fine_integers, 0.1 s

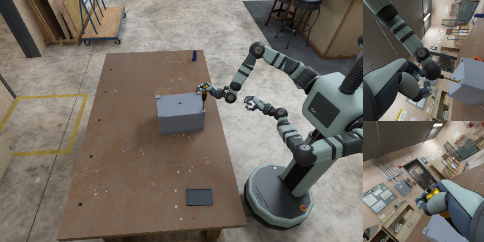R 614 -426 393, 99 0 12, -1 -100 9, 0, tips 13 34 101, 18 37 104, 4 31 101, -10 38 102. L 393 -256 347, 67 -47 -57, -8 72 -69, 6, tips 14 -26 91, 15 -53 92, 5 -37 62, -9 -34 55. Base. Camera 1037 507 1251, -22 -63 -75, -95 33 0
61421,-42624,39350,20403,934,23039,0,1269,3432,10133,1781,3715,10362,442,3055,10064,-1016,3777,10224,39285,-25593,34700,-4436,22875,-8766,608,1404,-2608,9066,1490,-5275,9164,540,-3677,6210,-851,-3362,5523,0,0,0

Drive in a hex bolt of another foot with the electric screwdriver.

61284,-42641,39319,20444,935,23006,0,1884,5234,9334,1281,915,8262,468,2752,9848,-1013,3835,10218,39284,-25576,34705,-4431,22867,-8767,593,1411,-2614,9066,1490,-5268,9156,539,-3684,6227,-849,-3362,5533,0,-2,-2
